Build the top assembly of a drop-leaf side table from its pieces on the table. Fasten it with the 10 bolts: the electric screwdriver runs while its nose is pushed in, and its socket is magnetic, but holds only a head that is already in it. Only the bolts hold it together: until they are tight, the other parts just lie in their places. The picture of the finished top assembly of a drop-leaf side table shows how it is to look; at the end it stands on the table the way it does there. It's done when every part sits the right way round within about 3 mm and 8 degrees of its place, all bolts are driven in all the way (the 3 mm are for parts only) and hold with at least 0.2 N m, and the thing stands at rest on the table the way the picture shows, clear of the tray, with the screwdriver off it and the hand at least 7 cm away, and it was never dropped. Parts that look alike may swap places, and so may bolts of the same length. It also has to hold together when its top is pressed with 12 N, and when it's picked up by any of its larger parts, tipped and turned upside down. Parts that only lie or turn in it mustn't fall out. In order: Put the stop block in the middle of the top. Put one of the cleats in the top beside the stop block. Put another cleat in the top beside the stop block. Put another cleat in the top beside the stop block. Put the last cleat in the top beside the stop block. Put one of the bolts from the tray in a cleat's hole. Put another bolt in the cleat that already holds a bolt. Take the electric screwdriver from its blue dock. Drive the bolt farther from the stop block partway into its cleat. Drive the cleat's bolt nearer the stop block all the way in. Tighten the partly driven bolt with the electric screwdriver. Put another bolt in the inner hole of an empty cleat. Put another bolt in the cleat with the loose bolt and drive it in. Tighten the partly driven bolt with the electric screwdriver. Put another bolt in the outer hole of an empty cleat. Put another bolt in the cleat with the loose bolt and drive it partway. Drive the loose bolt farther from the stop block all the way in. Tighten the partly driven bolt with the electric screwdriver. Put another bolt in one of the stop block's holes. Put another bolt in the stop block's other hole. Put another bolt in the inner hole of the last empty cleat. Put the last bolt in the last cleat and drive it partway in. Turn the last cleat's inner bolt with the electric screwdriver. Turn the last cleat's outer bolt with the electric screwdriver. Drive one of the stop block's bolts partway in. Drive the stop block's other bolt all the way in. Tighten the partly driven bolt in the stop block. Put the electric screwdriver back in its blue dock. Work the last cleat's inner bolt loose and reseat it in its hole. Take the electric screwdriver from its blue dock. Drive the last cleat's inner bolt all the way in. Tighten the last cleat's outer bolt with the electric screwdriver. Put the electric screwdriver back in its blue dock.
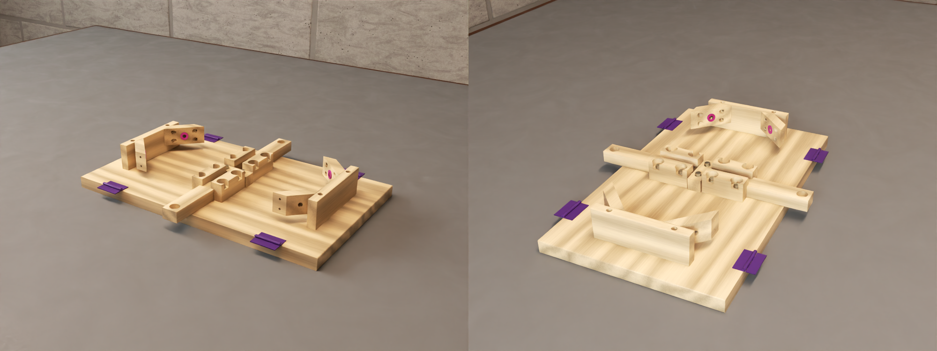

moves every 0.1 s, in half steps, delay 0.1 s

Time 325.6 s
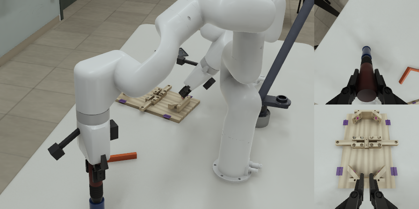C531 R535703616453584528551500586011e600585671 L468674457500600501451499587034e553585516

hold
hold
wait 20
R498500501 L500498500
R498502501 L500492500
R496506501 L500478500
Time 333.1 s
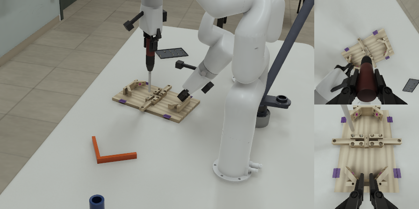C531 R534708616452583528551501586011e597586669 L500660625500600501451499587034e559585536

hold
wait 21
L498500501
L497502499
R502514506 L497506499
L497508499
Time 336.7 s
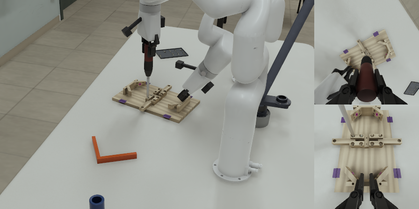C531 R534708616452583528551501586011e597586668 L499665624500600501451499587034e558585537

hold
L499500498
L500500500
hold
L500500500
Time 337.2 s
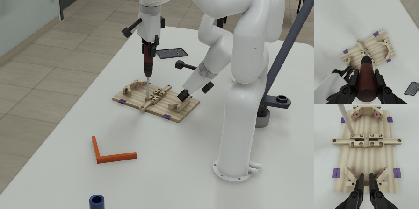C531 R534708616452583528551501586011e597586668 L499666624500600501451499587034e558585537

hold
hold
L500500500
L502504499
L503508497
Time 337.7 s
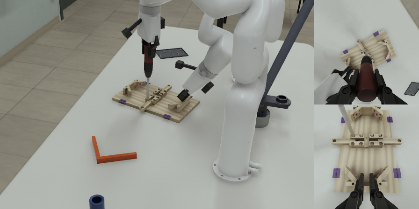C531 R534708616452583528551501586011e597586668 L499667624500600502451499587034e558585536

L503510497
hold
L501510497
L501512497
L501514497
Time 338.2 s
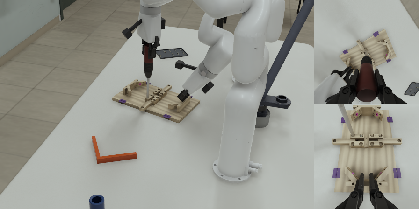C531 R534708616452583528551501586011e597586668 L499667624500600502451498587034e558585536

L503514497
hold
hold
L501512497
hold
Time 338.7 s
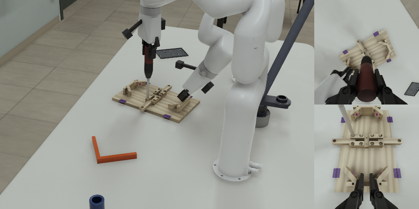C531 R534708616452583528551501586011e597586668 L499667624500600502451498587034e558585536

hold
hold
hold
L501512497
hold
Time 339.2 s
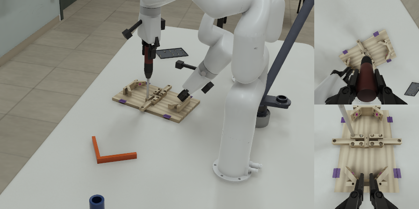C531 R534708616452583528551501586011e597586668 L499668624500600502451498587034e558585536

L501514497
hold
hold
hold
hold
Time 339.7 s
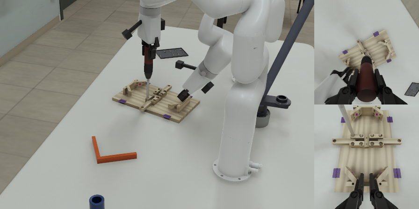C531 R534708616452583528551501586011e597586668 L499668624500600502451498587034e558585537

hold
hold
hold
hold
hold
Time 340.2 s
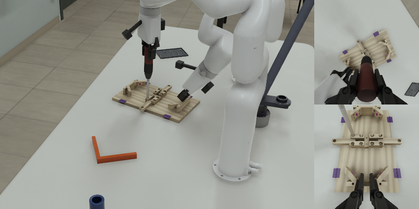C531 R534708616452583528551501586011e597586668 L499668624500600502451498587034e558585537

hold
hold
L501504497
L499500498
L500498500
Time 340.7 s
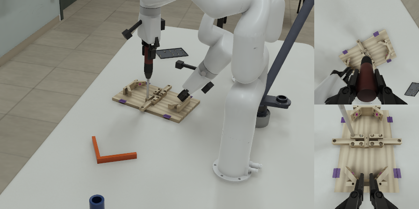C531 R534708616452583528551501586011e597586668 L499667624500600502451498587034e558585536

L500498500
hold
hold
hold
hold
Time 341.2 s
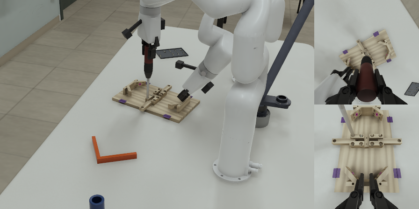C531 R534708616452583528551501586011e597586668 L499667624500600502451499587034e558585537

hold
hold
hold
L500496500
hold
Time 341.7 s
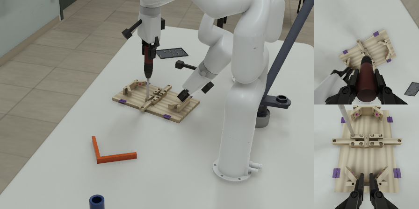C531 R534708616452583528551501586011e597586668 L499667624500600502451499587034e558585537

L500492500497500499500
L500490500
L500488500
L498488501
L498486501
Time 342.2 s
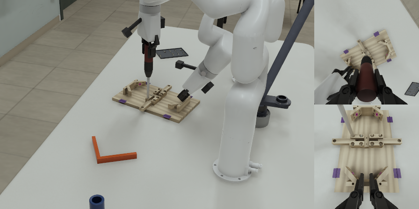C531 R534708616452583528551501586011e597586668 L499665624501600500451500587034e557585537

L501482504
L505480509
L512480517
L519482526
L520486529
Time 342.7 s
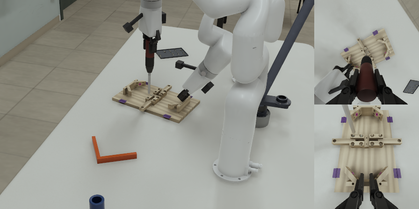C531 R534708616452583528551501586011e597586668 L501661628501600501450500587034e557585537

L516488524
L508494512
L502496506503500501500
L501498502
hold
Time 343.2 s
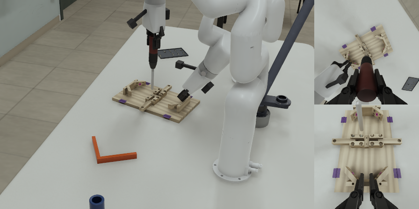C531 R534708616452583528551501586011e597586668 L503660630500600501451499587034e556585538

hold
hold
hold
hold
hold
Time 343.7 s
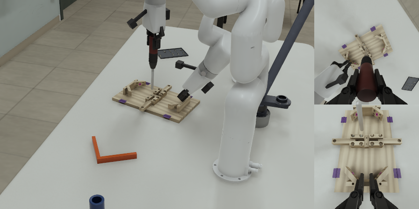C531 R534708616452583528551501586011e597586668 L503660630500600501451499587034e557585538

hold
hold
hold
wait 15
L500500500
L499502498
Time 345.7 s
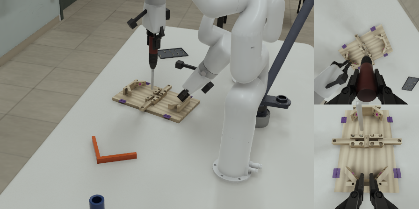C531 R534708616452583528551501586011e597586668 L503660630500600501451499587034e557585538

L499506498
L497508497
L497510497
L497512497
L497510499
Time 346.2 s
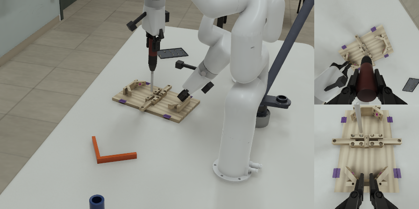C531 R534708616452583528551501586011e597586668 L503663630500600501451499587034e556585538

L499508498
L499508498
L499506498
hold
L500500500
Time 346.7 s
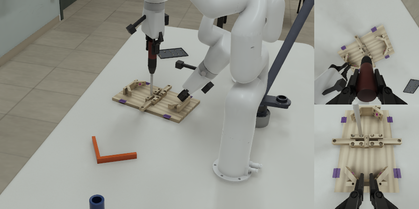C531 R534708616452583528551501586011e597586668 L502665629500600501451499587034e556585538

L501502502
hold
L501502502
L500500500
L500502500
